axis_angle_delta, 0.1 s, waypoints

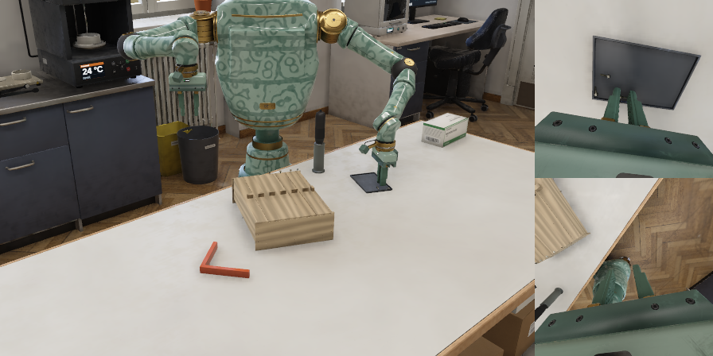R 472 -251 292, 0 0 -100, 0 -100 0, 32. L 408 396 15, 0 0 -100, -98 -18 0, 14. Base. Camera 2195 -17 834, -91 1 -41, 1 100 0

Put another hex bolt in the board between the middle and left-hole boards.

right position: 0.0 0.0 0.0; rotation: 0.04 0.90 -0.44 0.1
left position: 0.0 0.0 0.8; rotation: 0.00 0.05 1.00 1.5; gripper: 0.0
base: 0.0 0.0 0.0
